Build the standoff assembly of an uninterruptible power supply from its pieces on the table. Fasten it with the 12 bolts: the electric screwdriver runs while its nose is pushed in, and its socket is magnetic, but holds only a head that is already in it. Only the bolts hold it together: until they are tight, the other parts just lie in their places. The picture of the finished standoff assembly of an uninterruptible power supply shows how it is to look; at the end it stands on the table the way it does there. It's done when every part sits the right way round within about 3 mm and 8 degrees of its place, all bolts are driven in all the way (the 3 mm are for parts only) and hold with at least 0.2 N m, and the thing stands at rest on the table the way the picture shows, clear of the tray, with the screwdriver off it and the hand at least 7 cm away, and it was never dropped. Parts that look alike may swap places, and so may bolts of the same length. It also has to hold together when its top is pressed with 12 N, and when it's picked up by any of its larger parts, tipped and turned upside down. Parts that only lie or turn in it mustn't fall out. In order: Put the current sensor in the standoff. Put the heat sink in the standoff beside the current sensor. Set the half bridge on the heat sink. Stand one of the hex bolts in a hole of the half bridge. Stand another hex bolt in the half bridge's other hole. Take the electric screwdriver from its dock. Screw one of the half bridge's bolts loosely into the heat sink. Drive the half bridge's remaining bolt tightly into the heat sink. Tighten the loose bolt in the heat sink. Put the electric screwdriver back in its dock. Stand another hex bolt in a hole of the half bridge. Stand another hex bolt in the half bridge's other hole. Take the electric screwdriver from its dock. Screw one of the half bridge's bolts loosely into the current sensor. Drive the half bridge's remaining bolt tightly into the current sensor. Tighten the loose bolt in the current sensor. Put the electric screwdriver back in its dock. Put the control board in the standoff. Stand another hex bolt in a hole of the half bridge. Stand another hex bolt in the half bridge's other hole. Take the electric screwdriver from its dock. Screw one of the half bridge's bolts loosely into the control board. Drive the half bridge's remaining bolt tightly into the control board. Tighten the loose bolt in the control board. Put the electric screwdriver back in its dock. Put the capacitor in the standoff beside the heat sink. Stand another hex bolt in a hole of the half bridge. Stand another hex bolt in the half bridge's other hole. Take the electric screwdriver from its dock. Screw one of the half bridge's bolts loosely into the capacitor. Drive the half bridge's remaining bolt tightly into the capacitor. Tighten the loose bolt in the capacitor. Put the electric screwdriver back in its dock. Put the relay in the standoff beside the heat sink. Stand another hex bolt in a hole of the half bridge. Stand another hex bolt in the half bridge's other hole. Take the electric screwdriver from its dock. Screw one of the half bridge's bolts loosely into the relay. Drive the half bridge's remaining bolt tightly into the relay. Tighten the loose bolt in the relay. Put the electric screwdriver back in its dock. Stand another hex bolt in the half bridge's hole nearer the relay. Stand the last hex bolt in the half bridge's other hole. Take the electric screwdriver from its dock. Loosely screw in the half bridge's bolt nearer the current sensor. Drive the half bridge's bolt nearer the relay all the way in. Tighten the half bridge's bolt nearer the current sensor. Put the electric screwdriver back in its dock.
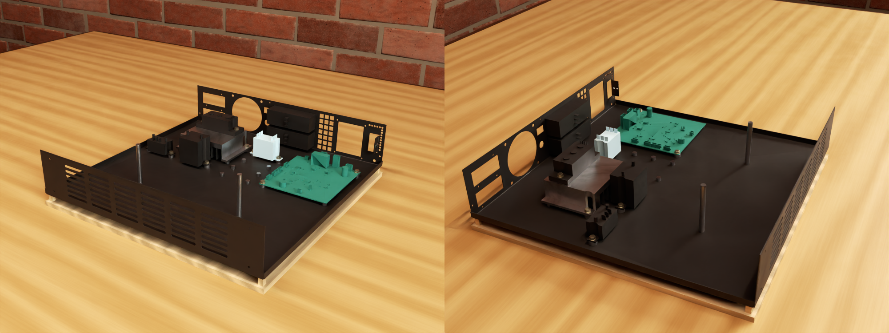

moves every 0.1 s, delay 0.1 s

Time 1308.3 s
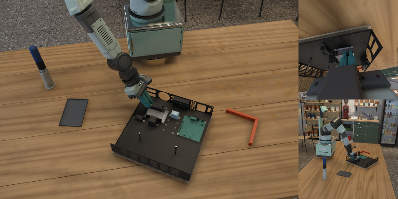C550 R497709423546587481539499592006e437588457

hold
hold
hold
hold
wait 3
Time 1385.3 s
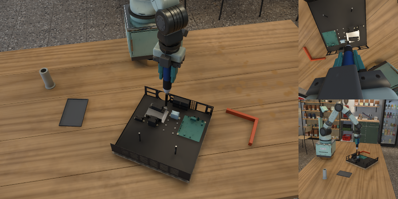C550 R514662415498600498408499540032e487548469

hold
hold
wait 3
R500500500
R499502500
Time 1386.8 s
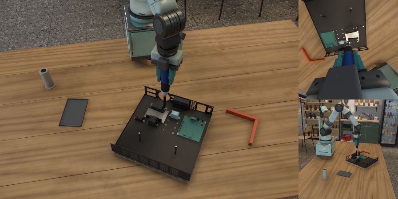C550 R512665415498600498408499540032e486549468

R500500500
R500501500
R500501500
R500501500
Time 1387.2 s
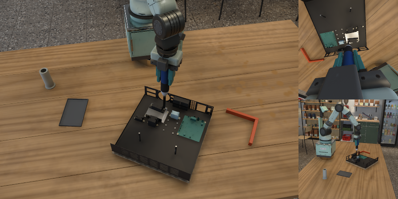C550 R512666415498600498408499540032e486550468

hold
hold
hold
hold
hold
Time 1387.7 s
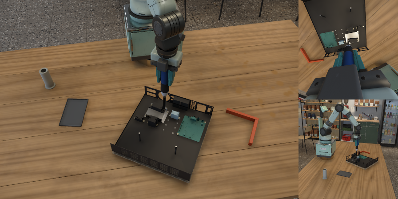C550 R512667415498600498408499540032e486550467

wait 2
R500499501
R501499502
hold
R501500501
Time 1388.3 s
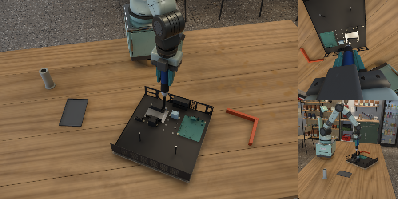C550 R512667416498600498408499540032e486550468

hold
R500499502
hold
R501499501
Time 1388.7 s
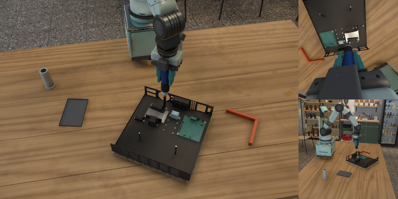C550 R512667416498600498408499540032e486550468

hold
R500500500
hold
R500501500
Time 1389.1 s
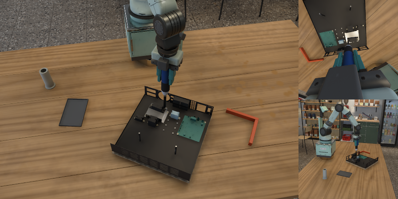C550 R513667416498600498408499540032e487549468

R500502500
R500499500
hold
hold
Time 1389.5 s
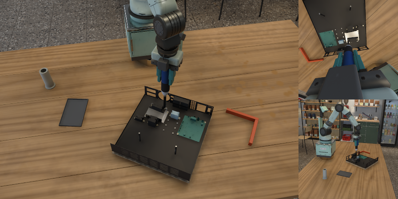C550 R513667416498600498408499540032e487549468

hold
hold
hold
hold
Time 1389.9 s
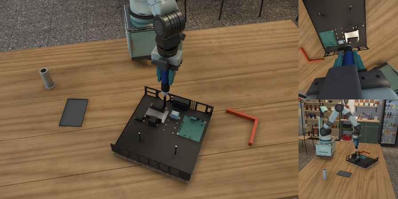C550 R513667416498600498408499540032e487549468

hold
R500496500
R500493500
R502492499
